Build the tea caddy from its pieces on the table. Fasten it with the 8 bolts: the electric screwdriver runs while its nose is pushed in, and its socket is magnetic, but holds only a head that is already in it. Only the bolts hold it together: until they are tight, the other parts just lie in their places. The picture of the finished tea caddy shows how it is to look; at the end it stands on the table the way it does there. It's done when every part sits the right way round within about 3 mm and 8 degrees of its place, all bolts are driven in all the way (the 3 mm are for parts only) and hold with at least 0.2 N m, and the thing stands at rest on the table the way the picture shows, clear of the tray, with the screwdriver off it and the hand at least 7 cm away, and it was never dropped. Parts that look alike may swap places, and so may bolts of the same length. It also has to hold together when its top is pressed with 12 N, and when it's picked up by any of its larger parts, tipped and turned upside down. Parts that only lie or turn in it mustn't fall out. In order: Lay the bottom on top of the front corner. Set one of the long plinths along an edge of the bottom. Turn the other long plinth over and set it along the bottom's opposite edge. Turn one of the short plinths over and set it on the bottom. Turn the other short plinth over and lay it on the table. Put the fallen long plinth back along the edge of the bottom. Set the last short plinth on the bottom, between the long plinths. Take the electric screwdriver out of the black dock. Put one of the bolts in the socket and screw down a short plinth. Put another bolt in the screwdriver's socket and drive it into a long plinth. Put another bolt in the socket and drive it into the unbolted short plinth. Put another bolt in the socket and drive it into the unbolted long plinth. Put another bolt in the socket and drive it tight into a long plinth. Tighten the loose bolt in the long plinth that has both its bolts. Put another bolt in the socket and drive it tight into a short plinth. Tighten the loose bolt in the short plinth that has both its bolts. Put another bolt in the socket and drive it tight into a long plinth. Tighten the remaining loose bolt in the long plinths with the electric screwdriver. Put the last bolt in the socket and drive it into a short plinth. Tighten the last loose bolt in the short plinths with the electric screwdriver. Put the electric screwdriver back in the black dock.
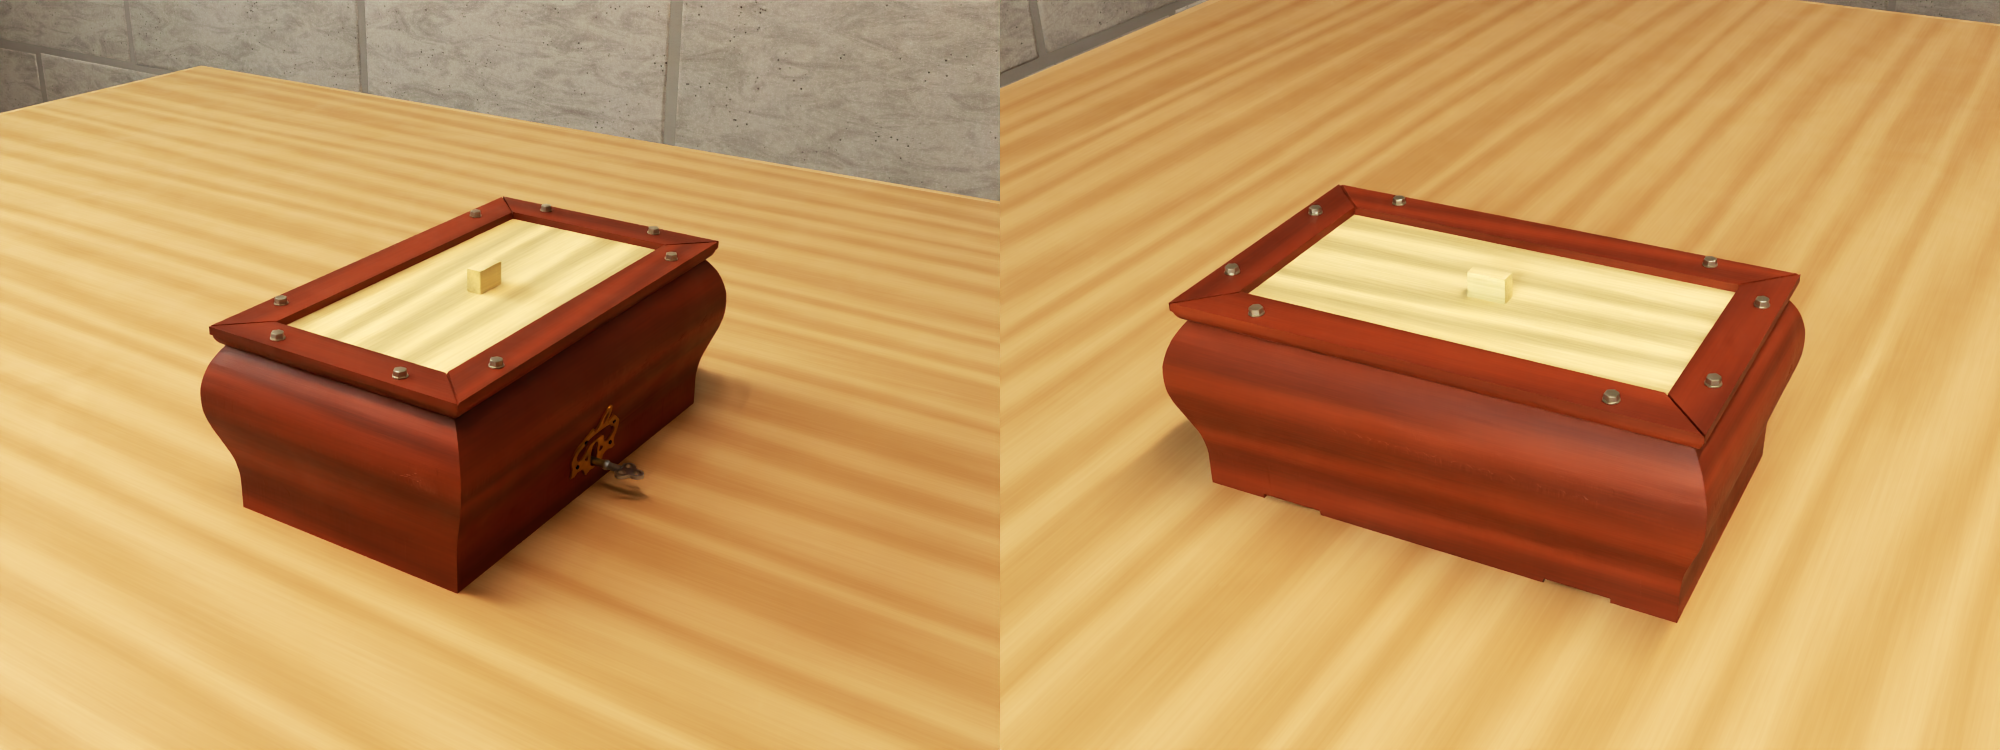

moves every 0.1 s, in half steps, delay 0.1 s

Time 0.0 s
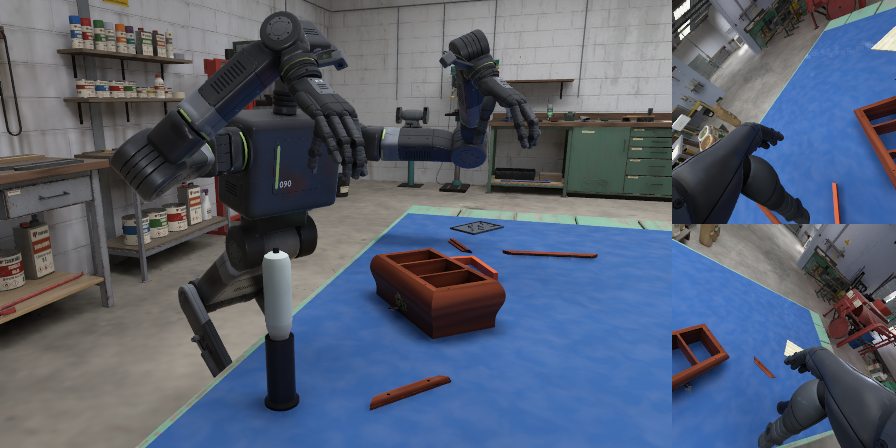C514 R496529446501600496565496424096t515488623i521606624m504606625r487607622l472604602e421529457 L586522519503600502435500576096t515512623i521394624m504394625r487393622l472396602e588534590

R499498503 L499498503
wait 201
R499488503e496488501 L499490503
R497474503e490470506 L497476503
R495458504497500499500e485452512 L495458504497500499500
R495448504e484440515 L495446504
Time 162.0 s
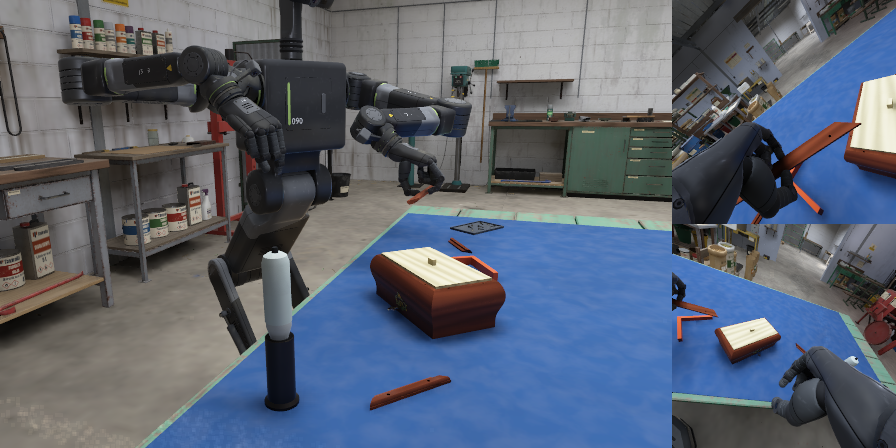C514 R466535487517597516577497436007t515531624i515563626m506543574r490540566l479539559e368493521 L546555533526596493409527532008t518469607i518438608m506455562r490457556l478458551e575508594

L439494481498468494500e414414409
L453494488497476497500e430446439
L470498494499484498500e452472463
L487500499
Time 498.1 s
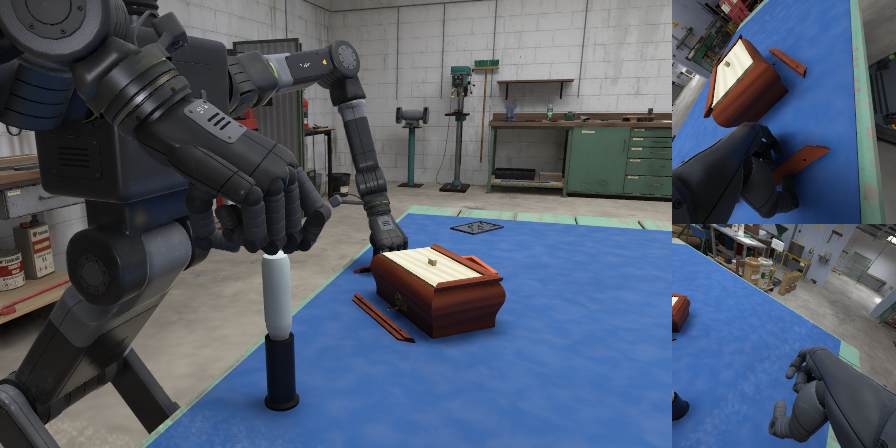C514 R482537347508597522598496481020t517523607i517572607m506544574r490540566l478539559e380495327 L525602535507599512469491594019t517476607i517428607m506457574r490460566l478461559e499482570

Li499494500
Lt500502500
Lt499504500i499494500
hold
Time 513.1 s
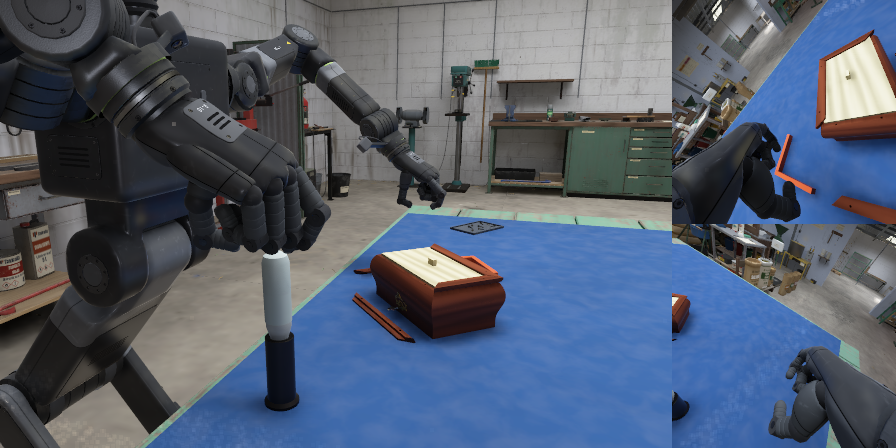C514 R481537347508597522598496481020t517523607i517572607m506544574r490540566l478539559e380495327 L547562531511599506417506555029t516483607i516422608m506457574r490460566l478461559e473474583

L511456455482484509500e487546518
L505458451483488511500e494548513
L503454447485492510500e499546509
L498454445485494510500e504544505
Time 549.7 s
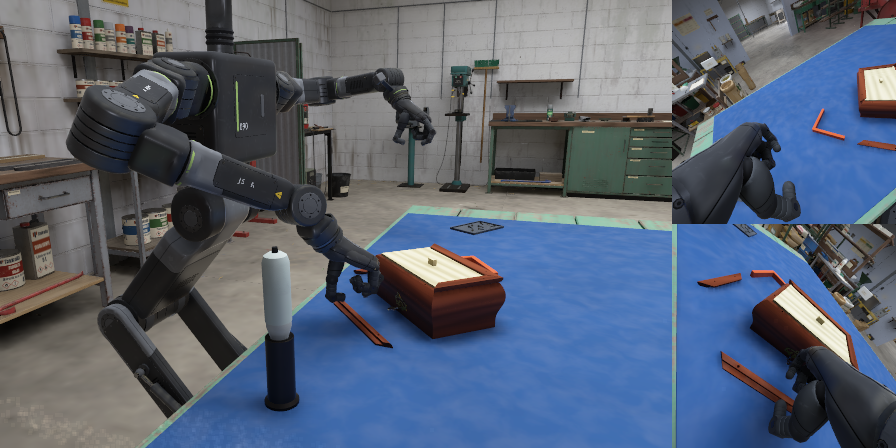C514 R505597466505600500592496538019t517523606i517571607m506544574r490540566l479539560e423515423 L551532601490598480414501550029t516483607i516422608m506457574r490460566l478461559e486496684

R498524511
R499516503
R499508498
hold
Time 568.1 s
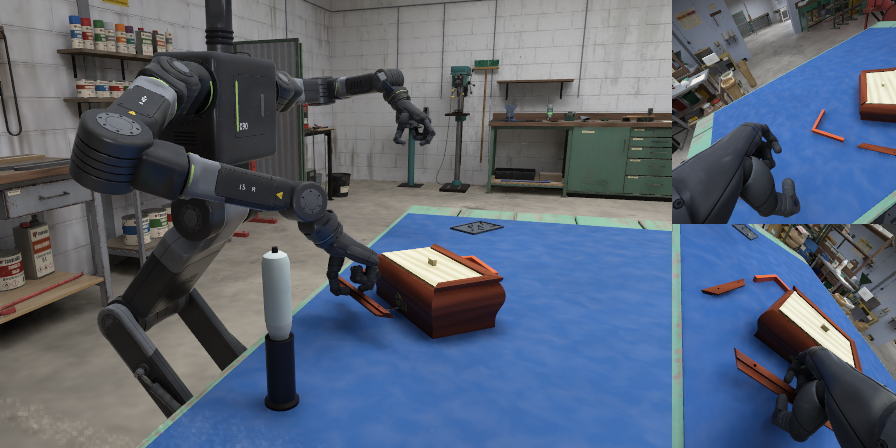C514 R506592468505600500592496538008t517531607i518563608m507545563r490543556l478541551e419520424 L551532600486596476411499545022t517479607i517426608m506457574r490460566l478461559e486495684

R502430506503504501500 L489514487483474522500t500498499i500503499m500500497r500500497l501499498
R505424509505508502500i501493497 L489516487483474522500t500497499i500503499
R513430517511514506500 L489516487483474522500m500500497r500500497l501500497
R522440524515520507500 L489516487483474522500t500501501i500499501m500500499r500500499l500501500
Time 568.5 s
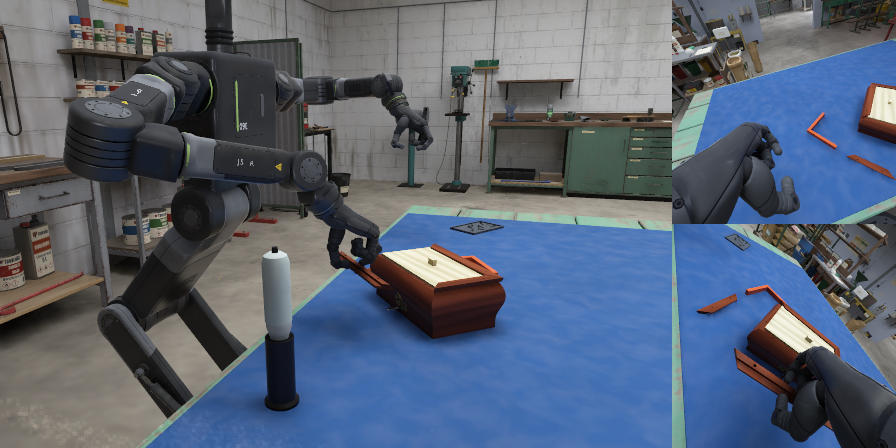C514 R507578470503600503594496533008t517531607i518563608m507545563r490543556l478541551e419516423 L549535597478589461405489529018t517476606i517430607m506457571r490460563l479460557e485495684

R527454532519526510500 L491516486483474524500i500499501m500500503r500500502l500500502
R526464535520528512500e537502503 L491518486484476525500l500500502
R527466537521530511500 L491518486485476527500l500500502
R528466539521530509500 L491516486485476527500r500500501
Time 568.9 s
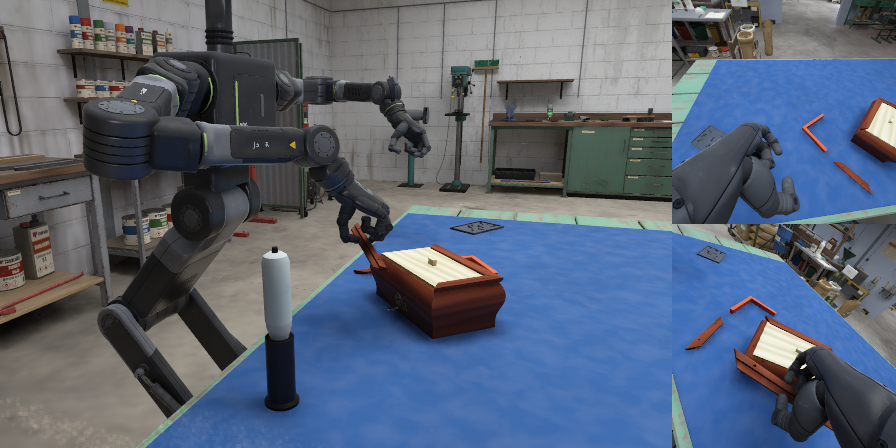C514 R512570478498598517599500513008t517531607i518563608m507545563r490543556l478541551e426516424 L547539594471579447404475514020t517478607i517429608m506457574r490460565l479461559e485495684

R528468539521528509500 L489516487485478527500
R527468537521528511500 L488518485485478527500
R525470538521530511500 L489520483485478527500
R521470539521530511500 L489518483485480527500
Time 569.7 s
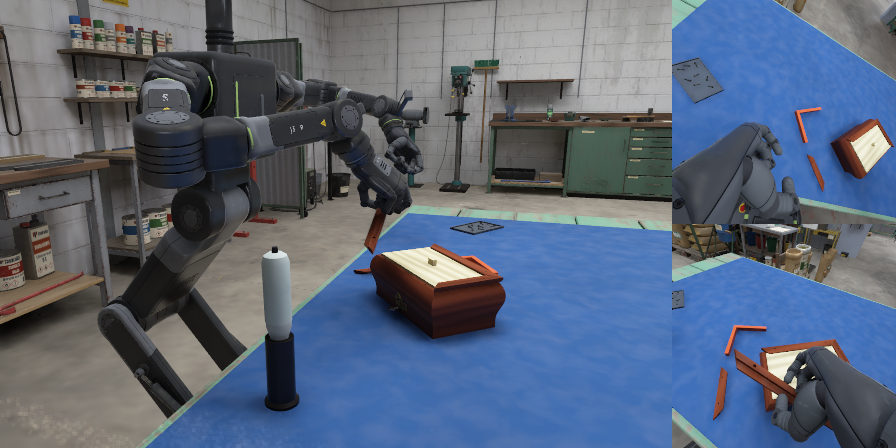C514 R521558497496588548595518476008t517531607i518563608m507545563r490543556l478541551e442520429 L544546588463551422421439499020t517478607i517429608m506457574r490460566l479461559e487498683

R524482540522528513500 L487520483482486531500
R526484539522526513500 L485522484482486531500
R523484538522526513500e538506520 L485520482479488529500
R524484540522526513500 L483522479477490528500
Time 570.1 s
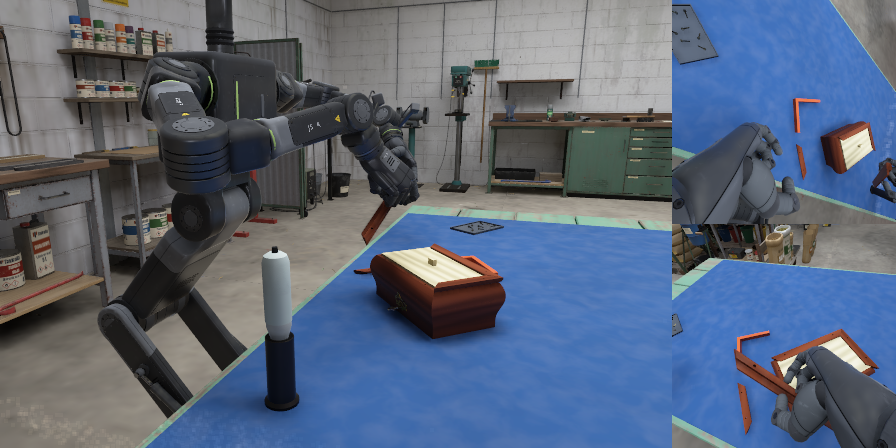C514 R526555506498579561587532462008t517531607i518563608m507545563r490543556l478541551e450523433 L541551585461531413436423501020t517478607i517429608m506457574r490460566l479461559e488501683

R522486541523526515500 L483522477476492526500
R522488541525524514500 L483524477476494526500
R525488542527524513500 L484522480478494526500
R527490543527524513500 L488516485484496519500
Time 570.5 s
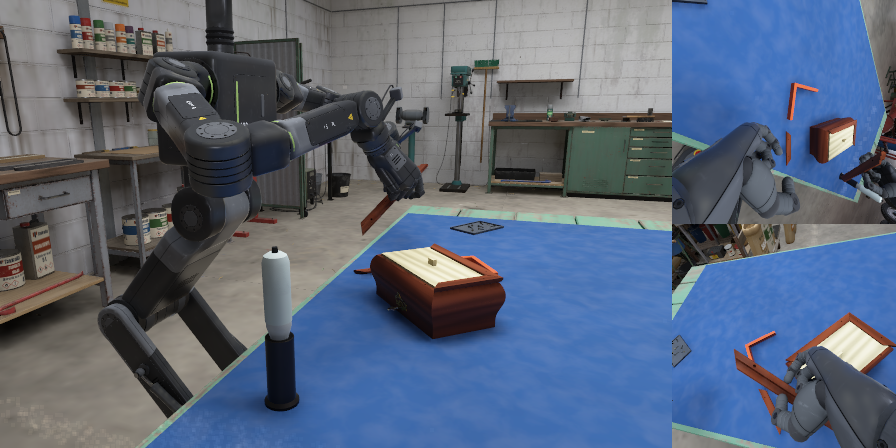C514 R531551516503567574576547454008t517531607i518563608m507545563r490543556l478541551e456525437 L539556581462508408451414512020t517478607i517429608m506457574r490460566l479461559e490506682

R526492546527524513500 L492508490489498511500
R524492546528522511500
R523494545528522511500 L497498499
R523494545528522511500e523518527
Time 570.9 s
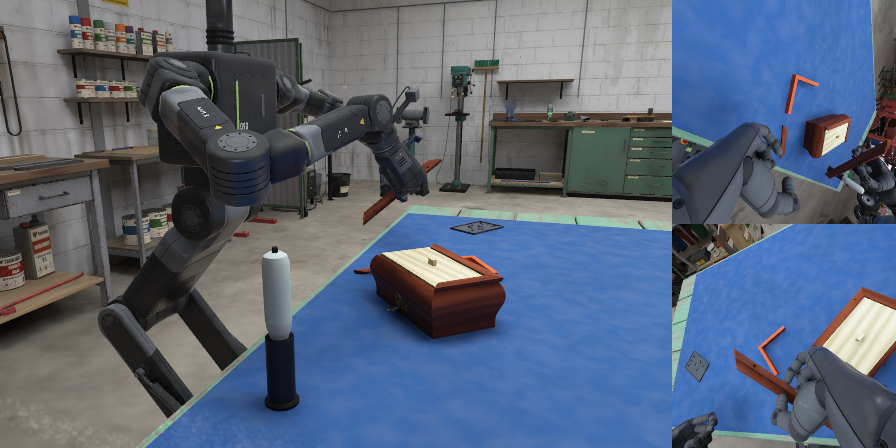C514 R537549527510552585563562454008t517531607i518563608m507545563r490543556l478541551e462530444 L538557580463502407455412516020t517478607i517429608m506457574r490460566l479461559e490508681

R526496546530520510500
R524502546530520510500
R526506550531518508500
R529506553532518505500
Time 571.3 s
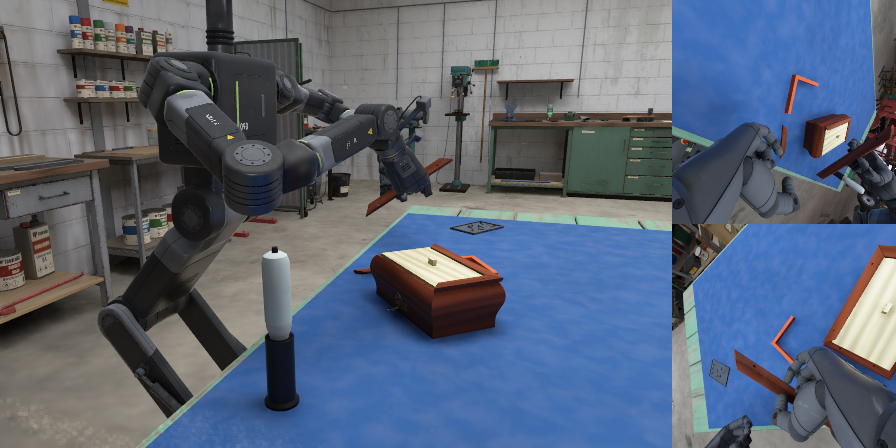C514 R543549537519535592552576460008t517531607i518563608m507545563r490543556l478541551e466536450 L538557580463502407455412516020t517478607i517429608m506457574r490460566l479461559e490508681

R530508555534518504500
R526508556534518504500
R522508552531516503500
R519508544527514503500
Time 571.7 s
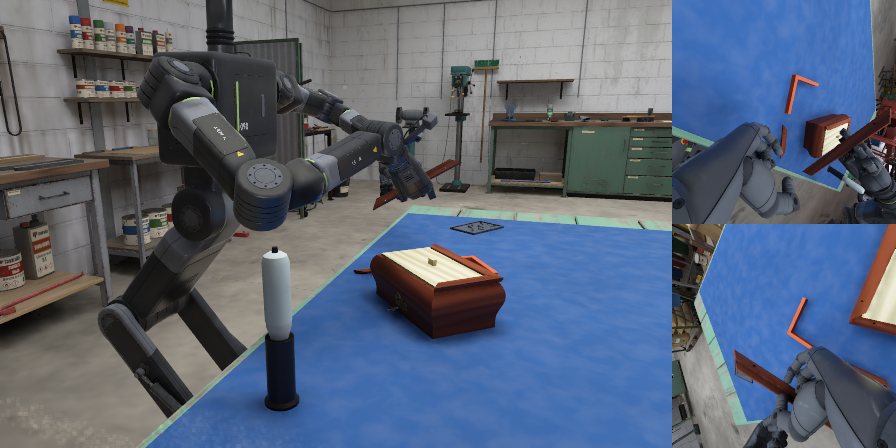C514 R550550549529514595546585473008t517531607i518563608m507545563r490543556l478541551e467545460 L538557580463502407455412516020t517478607i517429608m506457574r490460566l479461559e490508681

R514506531520510503500
R510502520513506501500e503510518
R505500509506504500500
hold
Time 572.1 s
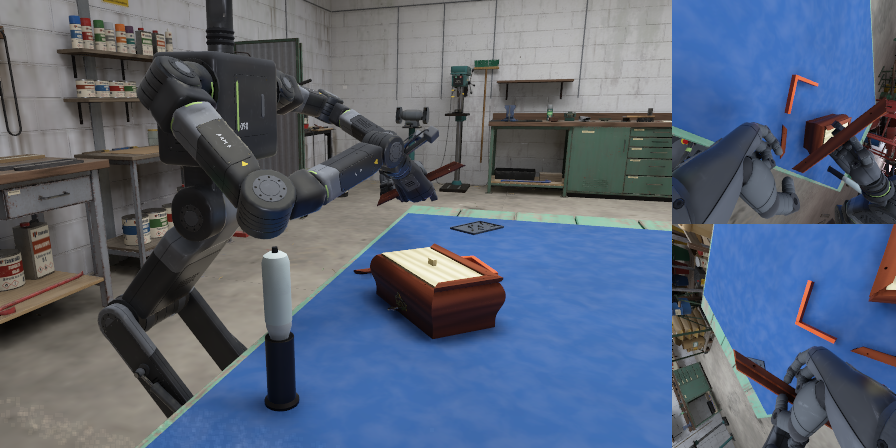C514 R553550554534505594543588480008t517531607i518563608m507545563r490543556l478541551e468548464 L538557580463502407455412516020t517478607i517429608m506457574r490460566l479461559e490508681

hold
hold
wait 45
L503498492500498500500
L509496486
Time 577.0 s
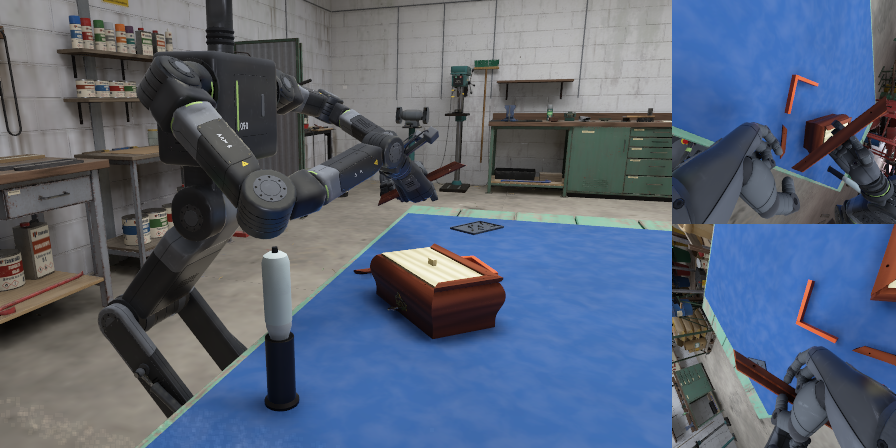C514 R553550554535505594543588480008t517531607i518563608m507545563r490543556l478541551e467548464 L538557580463502407455412516020t517478607i517429608m506457574r490460566l479461559e490508681

L519492471499498503500
L527488458499498503500
L534486448499496503500
L539484444497496503500
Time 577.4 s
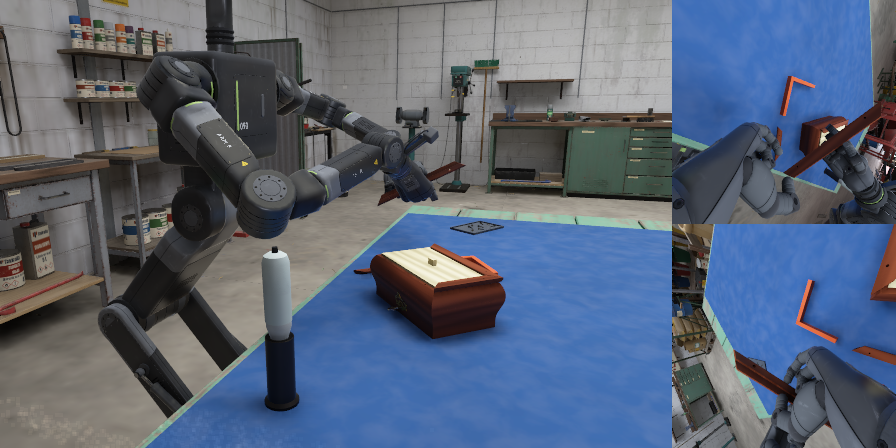C514 R553550554535505594543588480008t517531607i518563608m507545563r490543556l478541551e467548464 L542556574464501407456412516020t517478607i517429608m506457574r490460566l479461559e495515677

L541484444497496503500
L539484446497496503500
L531486447
L519490450499498503500
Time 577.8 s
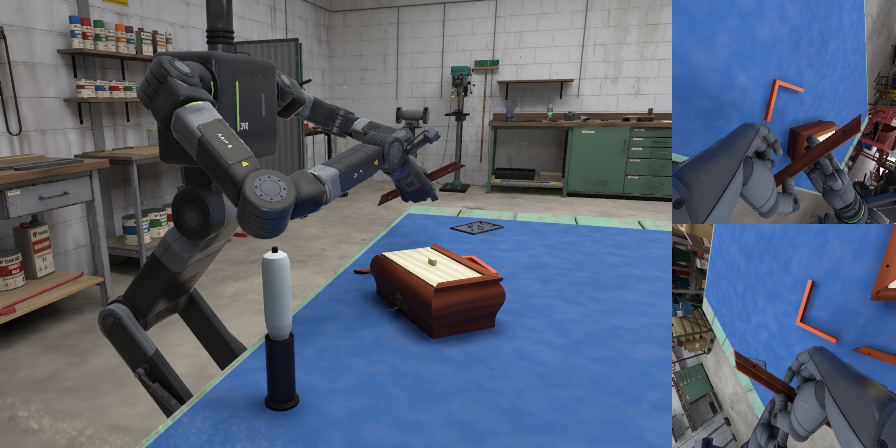C514 R553550554535505594543588480008t517531607i518563608m507545563r490543556l478541551e467548464 L551553563467498406458411517020t517478607i517429608m506457574r490460566l479461559e503522670

L507494457e525508475
L495496464500498500500
L492496473
L488496481
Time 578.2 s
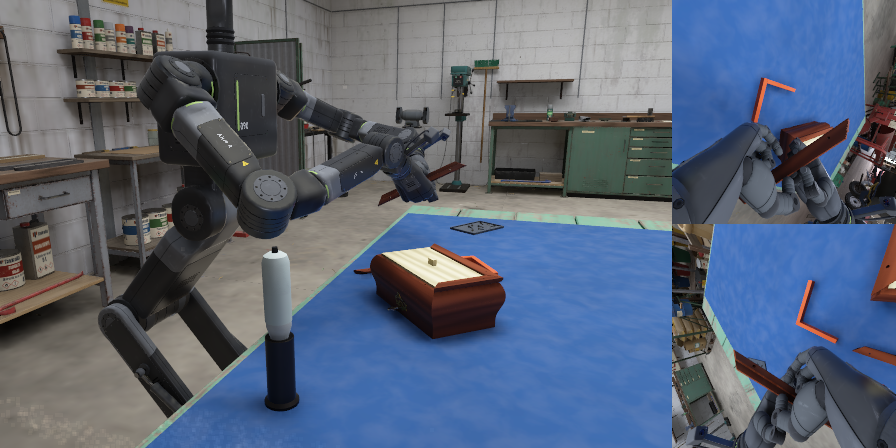C514 R553550554535505594543588480008t517531607i518563608m507545563r490543556l478541551e467548464 L552552555468497405458411517020t517478607i517429608m506457574r490460566l479461559e507524665

L491496488
L493496492
L496498495
L497498497
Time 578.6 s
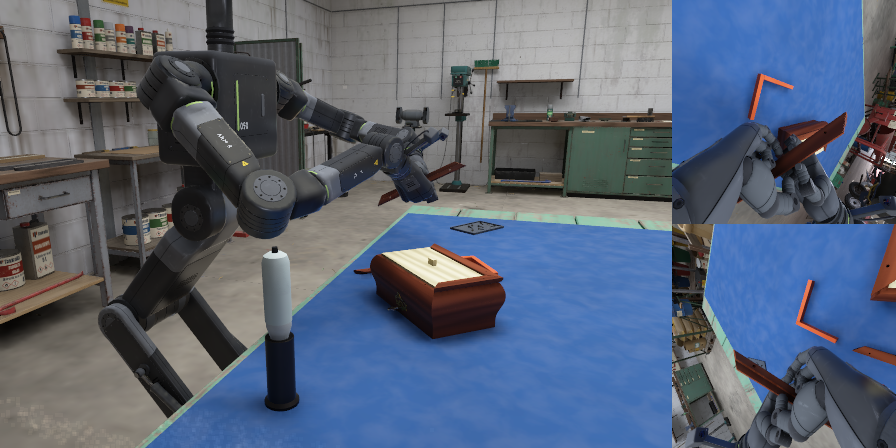C514 R553550554535505594543588480008t517531607i518563608m507545563r490543556l478541551e467548464 L551552553468497405458411517020t517478607i517429608m506457574r490460566l479461559e507524665

hold
Lt500495500i500504500
Li500505500
Rt500507496 Li500505500
Li501505500
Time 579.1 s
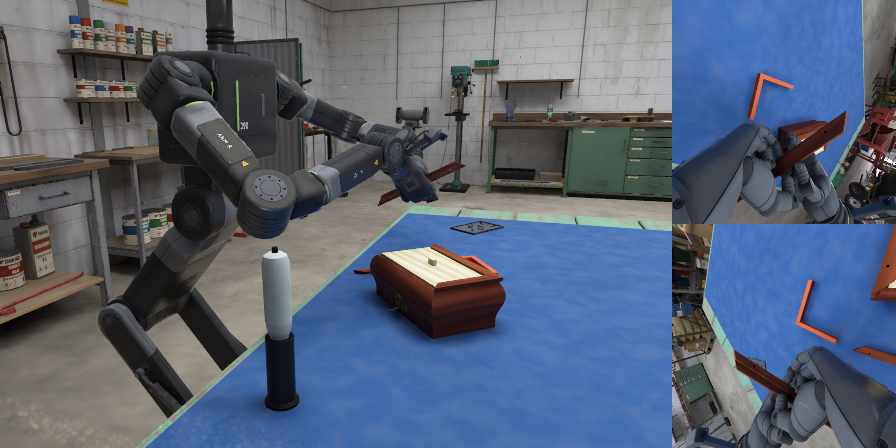C514 R553550554535505594543588480008t517531607i518563608m507545563r490543556l478541551e467548464 L551552553468497405458411517014t517474607i517433608m506457574r490460566l479461559e507524665

Lt501498500i501505500
Li501505500
Lt501497500i500499500
Rt500507497 Lt500497500
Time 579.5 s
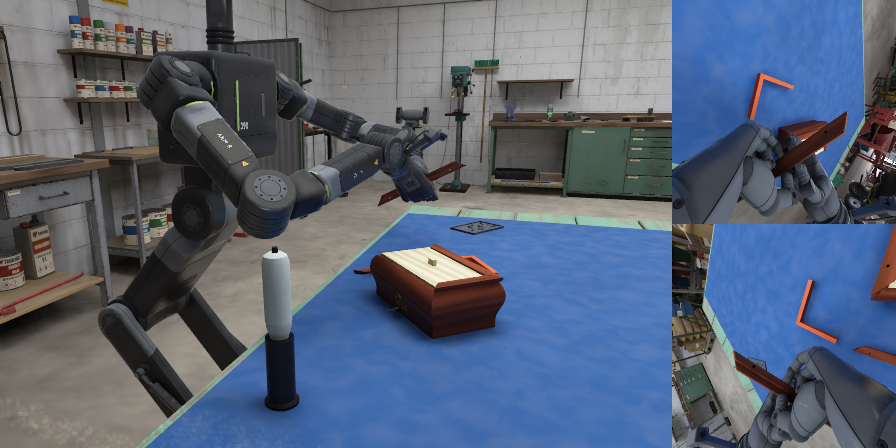C514 R553550554535505594543588480008t517531606i518563608m507545563r490543556l478541551e467548464 L551552553468497405458411517010t518472607i518437608m506457574r490460566l479461559e507524665

Lt500496499
Lt500496500
Lt500501499i500502499
Lt500499499i500505498m500500499r500500499l500500499
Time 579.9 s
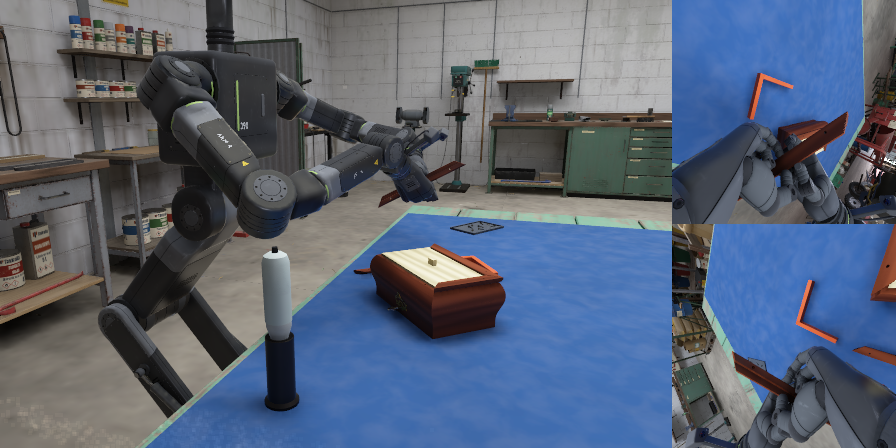C514 R553550554535505594543588480008t517531606i518563608m507545563r490543556l478541551e467548464 L551552553468497405458411517008t518468607i518434608m506457574r490460566l479461559e507524665

Lt500498498m500500497r500500497l500500497
hold
Lt501497499i501504499m500500497r500500497l501500497
Lm500500497r500500497l501499498
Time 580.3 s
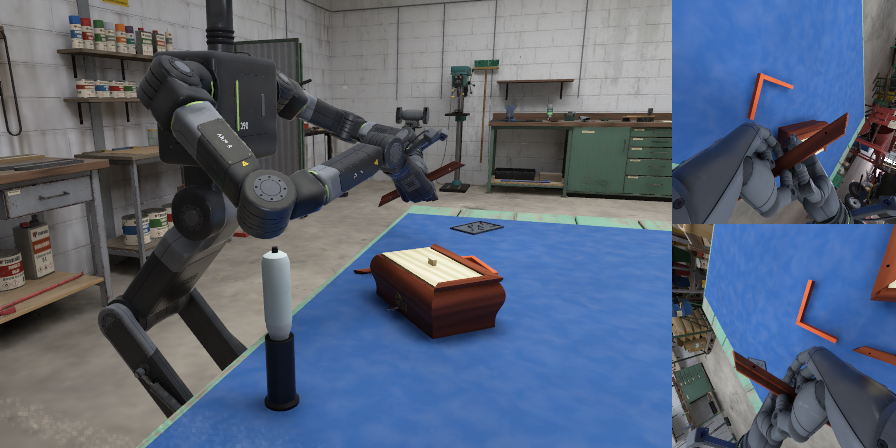C514 R553550554535505594543588480008t517531606i518563608m507545563r490543556l478541551e467548464 L551552553468497405458411517007t517469606i518436608m506457571r490460563l479461557e507524665

Lt500497499m500500497l501499498
Lt500496499m500500497r500500497l500500498
Li500504498m500500497l500500498
Lm500500497r500499498l500500498
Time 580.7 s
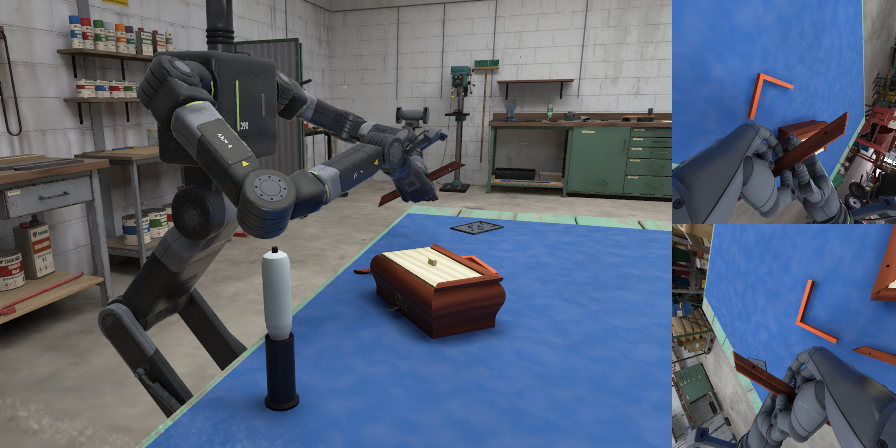C514 R553550554535505594543588480008t517531606i518563608m507545563r490543556l478541551e467548464 L551552553468497405458411517007t518469606i518436608m506457567r491460559l479460554e507524665

hold
Lm500499498r499499499l500499499
Lr499499499
hold
Lr500499499l500499499
Lr500499499
hold
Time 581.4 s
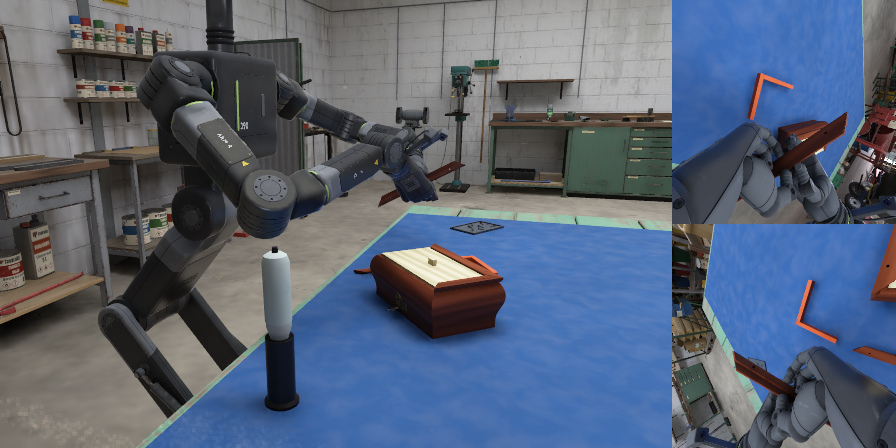C514 R553550554535505594543588480008t517531606i518563608m507545563r490543556l478541551e467548464 L551552553468497405458411517007t518468606i518436608m506456564r490458557l478458551e507524665

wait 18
Rt501504498i501496498
Rt500501500i500499500
Rt500499500i500501500
Rt500498500i500502500
Rt500497501i500503500
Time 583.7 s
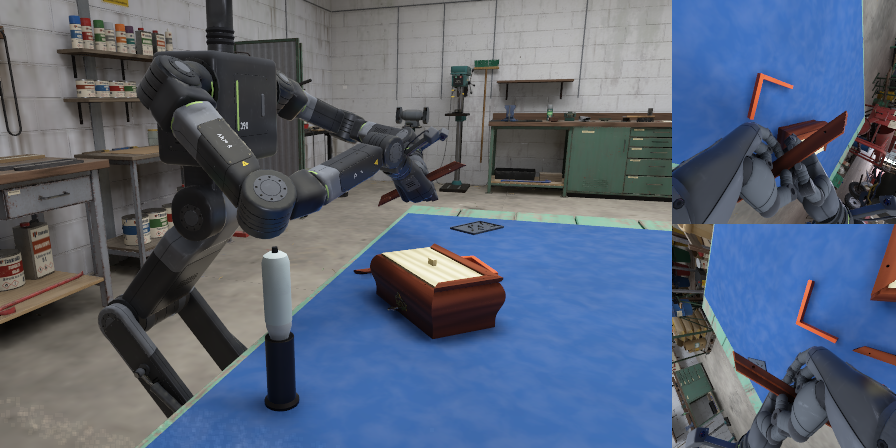C514 R553550554535505594543588480009t517530606i518563608m507545563r490543556l478541551e467548464 L551552553468497405458411517007t518468606i518436608m506456564r490458557l478458551e507524665

Rt499494501i499505500m500499503r500499502l500499501
Rt499493501i499507500m500499507r500499504l501497503 Lt500496498
Ri499505500m500498507r500497505l501498505
Rt500498499m500500506r500499506l501499503
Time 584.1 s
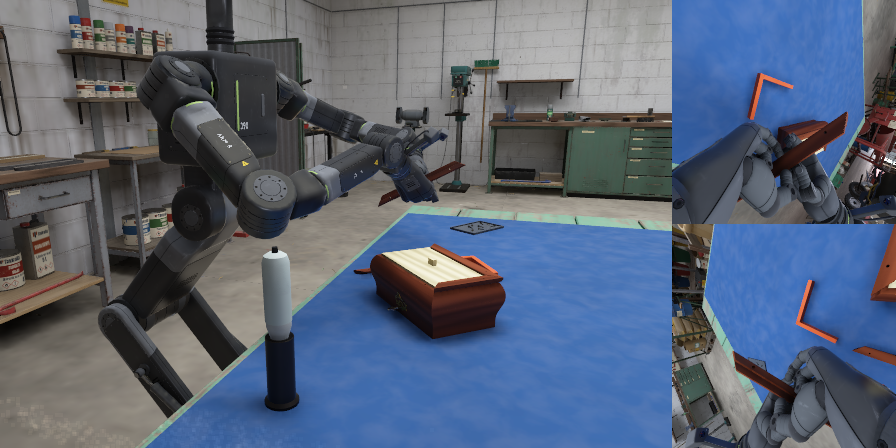C514 R553550554535505594543588480018t516524607i517570608m507544568r490542559l478539553e467548464 L551552553468497405458411517007t518468606i518436608m506456564r490458557l478458551e507524665

Rm500500504l500500502
Rm500501503r500501503l500500502
R497496497r500500502
R495496493r500500502l500500502
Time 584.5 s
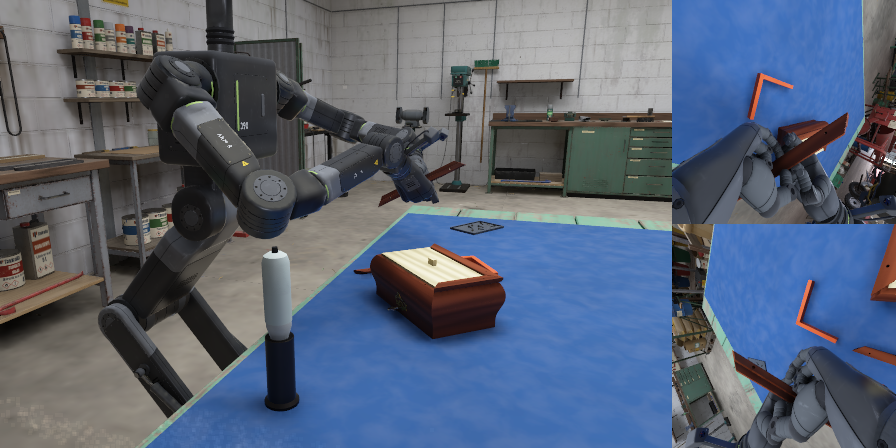C514 R553550554535505594543588480020t517523606i517571608m507544573r490541564l478539557e467548464 L551552553468497405458411517007t517468606i518436608m506456564r490458557l478458551e507524665

R491496486m500500501
R487498477l501500502
R483496461r500499501
R481494450l500500501
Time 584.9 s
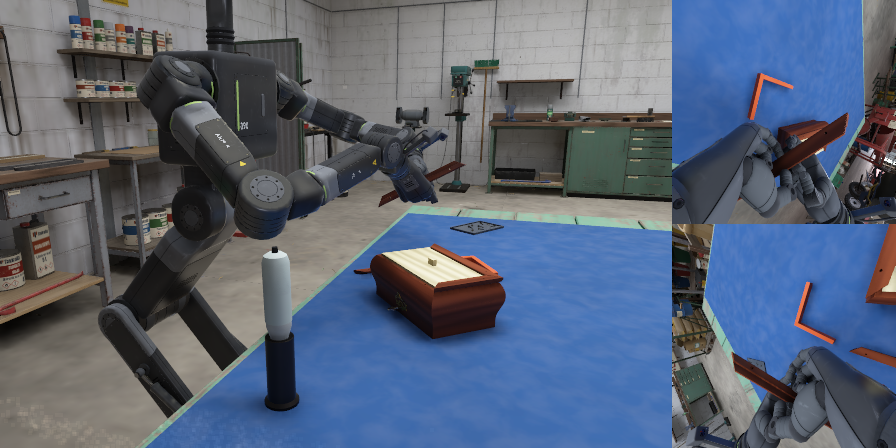C514 R551550551535505594543588480020t517523606i517571608m507544574r490541566l479539559e465548461 L551552553468497405458411517007t517468606i518436608m506456564r490458557l478458551e507524665

R476496443
R477500447
R482500460
R490496474
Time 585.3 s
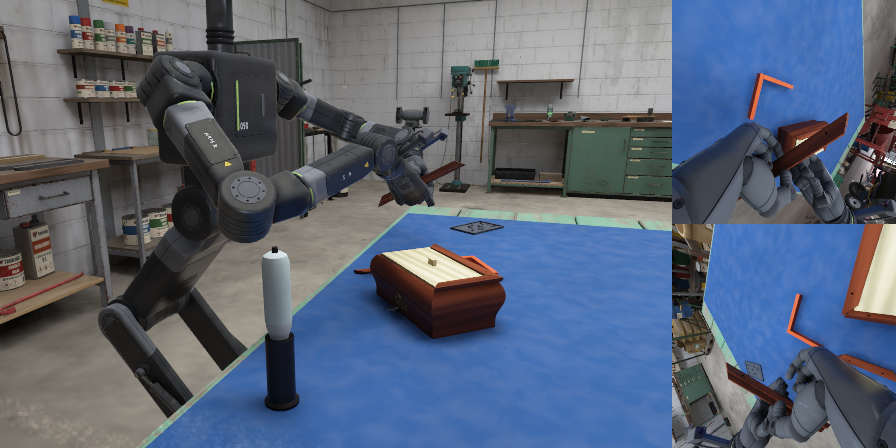C514 R547550540535505594543588480020t517523606i517571608m507544574r490540567l478539560e458547454 L551552553468497405458411517007t517468606i518436608m506456564r490458557l478458551e507524665

R495498487
hold
hold
hold
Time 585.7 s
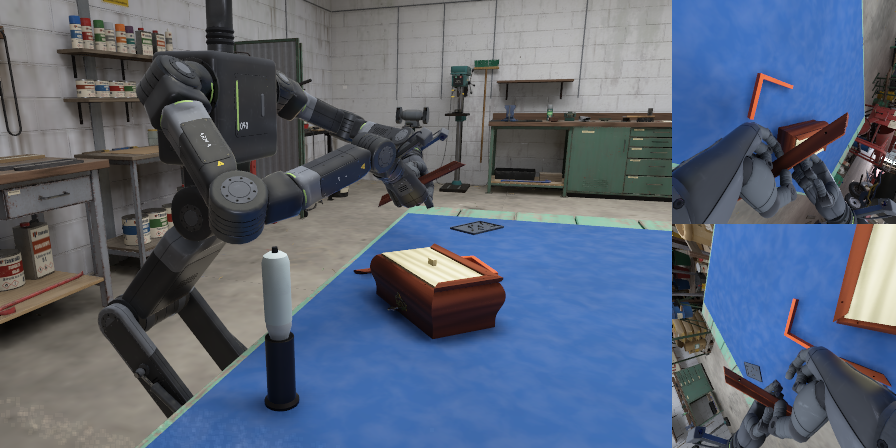C514 R547550538535505594543588480020t517523606i517571608m507544574r490540567l478539560e457547453 L551552553468497405458411517007t517468606i518436608m506456564r490458557l478458551e507524665

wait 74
Lt501497499
hold
hold
Lt500497499
hold
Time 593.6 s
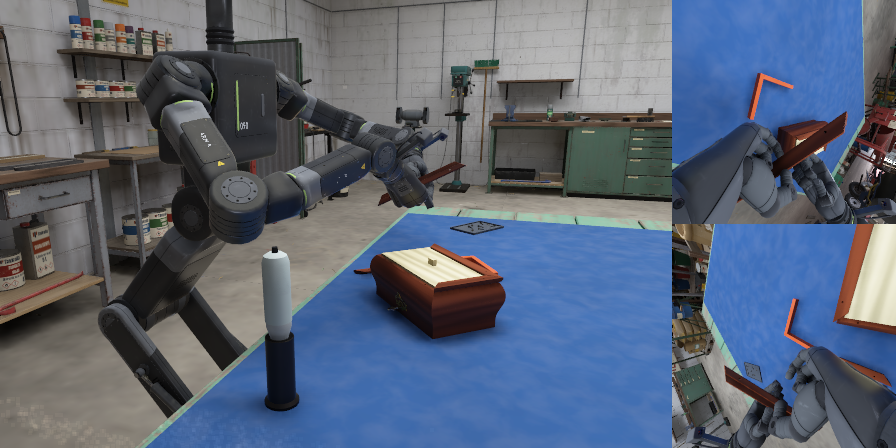C514 R547550538535505594543588480020t517523606i517571608m507544574r490540567l478539560e457547453 L551552553468497405458411517008t518469606i518436608m506456564r490458557l478458551e507524665

hold
hold
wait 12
R495494491498500501500
R489490483494498500500
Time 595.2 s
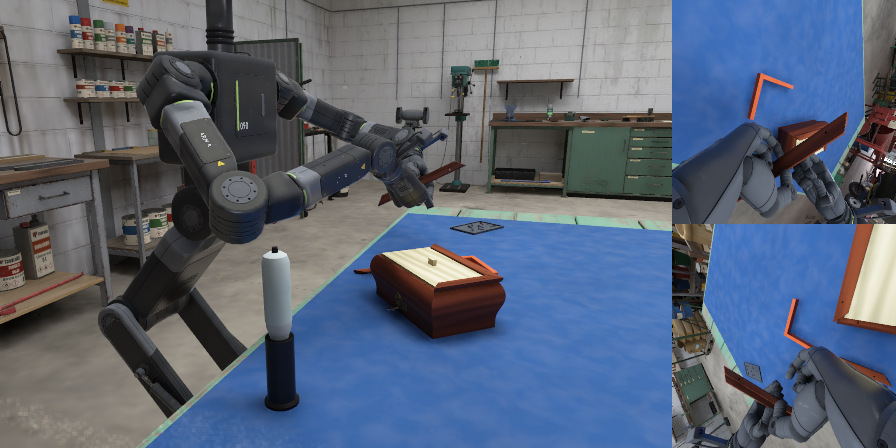C514 R547550538535505594543588480020t517523606i517571608m507544574r490540567l478539560e457547452 L551552553468497405458411517008t518469606i518436608m506456564r490458557l478458551e507524665

R481484467487498499500
R472480451477496496500
R462472433471494496500e479450444
R453464422466492496500
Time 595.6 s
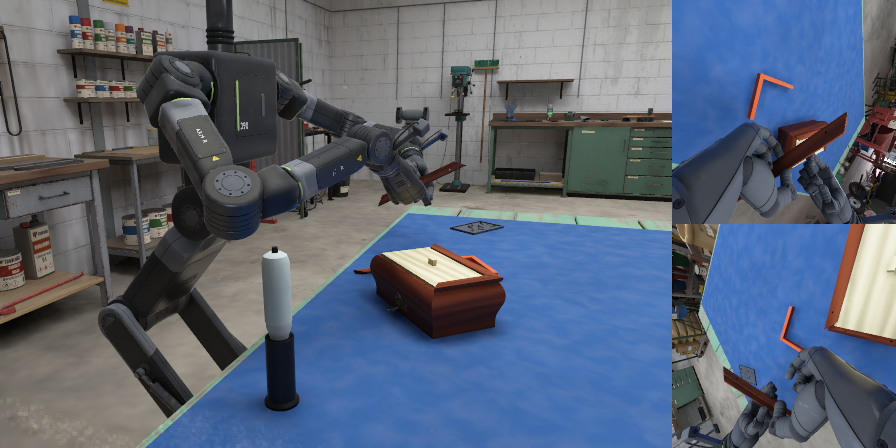C514 R543547531533515593545584470020t517523606i517571608m507544574r490540567l478539560e454540445 L551552553468497405458411517008t518469606i518436608m506456564r490458557l478458551e507524665

R449462417464490495500
R450464421463490493500
R452470426464488490500
R456474429466486489500
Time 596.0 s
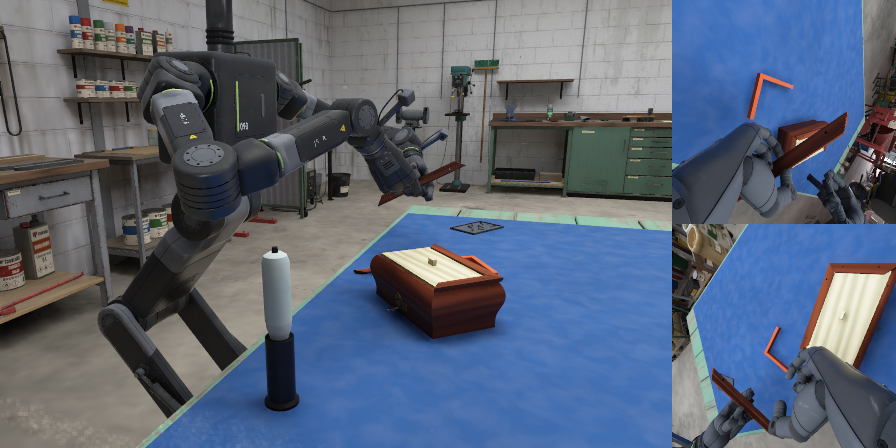C514 R533542514529537588550573453020t517523606i517571608m507544574r490540567l478539560e447529434 L551552553468497405458411517008t518469606i518436608m506456564r490458557l478458551e507524665

R456476431466484489500
R459476432466484489500
R460480434467484487500
R460484436467482487500
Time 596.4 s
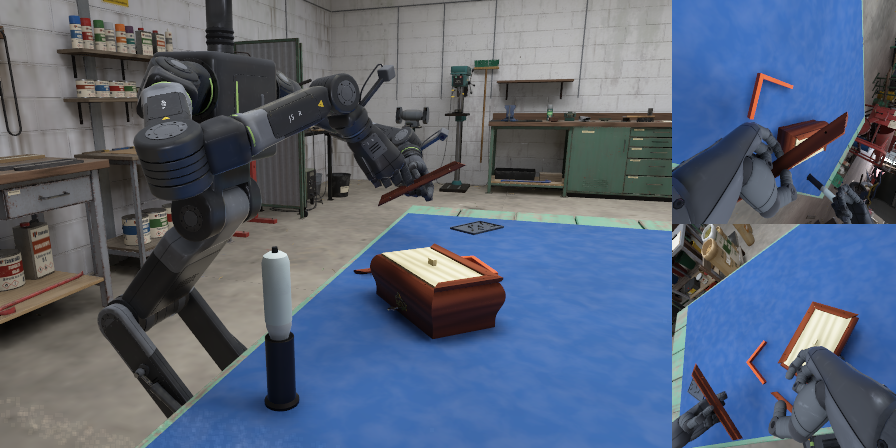C514 R524538499524556580561556443020t517523606i517571608m507544574r490540567l478539560e436521427 L551552553468497405458411517008t518469606i518436608m506456564r490458557l478458551e507524665

R459486438468482489500
R460486440470480488500
R461488442470478488500
R462488440470478490500
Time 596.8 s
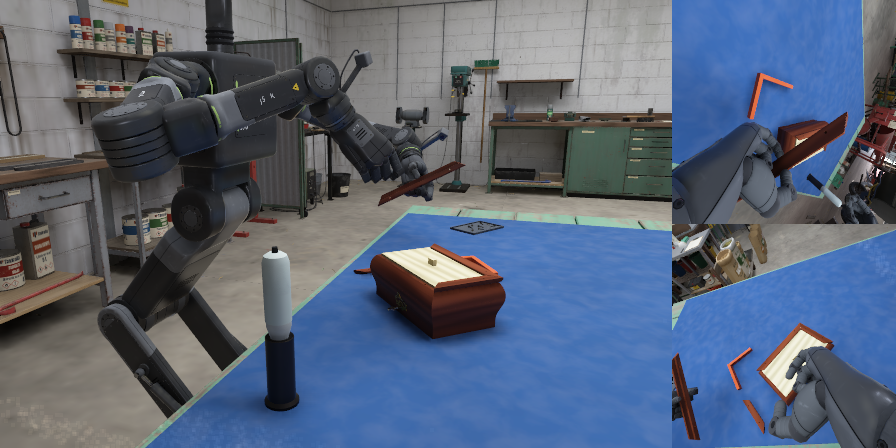C514 R516537486519570569573537442020t517523606i517571608m507544574r490540567l478539560e425514423 L551552552468497405458411517008t518469606i518436608m506456564r490458557l478458551e507524665

R461490438470478490500
R461492438472476489500
R462492440472476489500
R463494442471476492500
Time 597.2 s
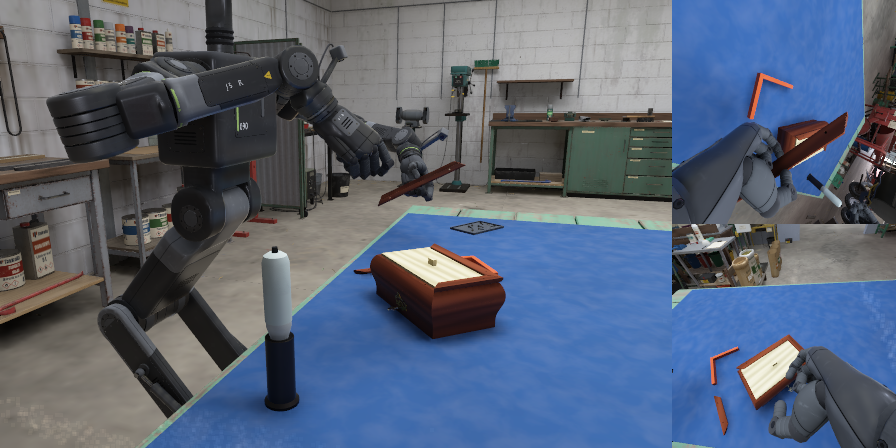C514 R508536472515582555584519449020t516523606i517571608m507544574r490540567l478539560e411508422 L551552552468497405458411517008t518469606i518436608m506456564r490458557l478458551e507524665

R463494442472476494500
R461496438472474494500
R462498440472472494500
R461498442473472496500
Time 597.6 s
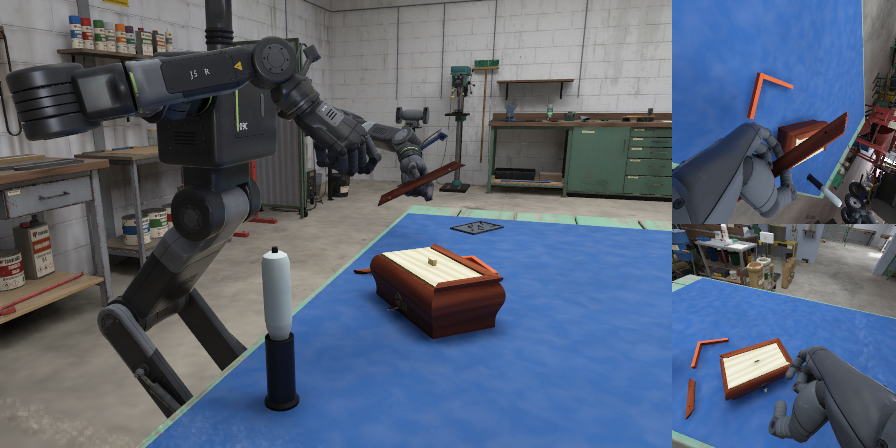C514 R500535459511591540592506462020t516523606i517571608m507544574r490540567l478539560e399500423 L551552552468497405458411517008t518469606i518436608m506456564r490458557l478458551e507524665

R465500447474476495500
R469502454479478495500
R476502464484484498500
R484498476489490498500
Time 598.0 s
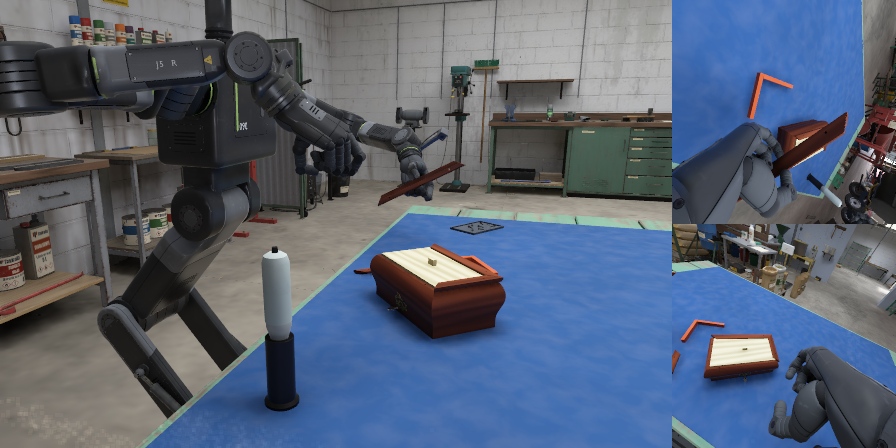C514 R493536447509596526598497478020t516523606i517571608m507544574r490540567l478539560e391494425 L551552552468497405458411517008t518469606i518436608m506456564r490458557l478458551e507524665

R493498488493494498500
hold
hold
hold
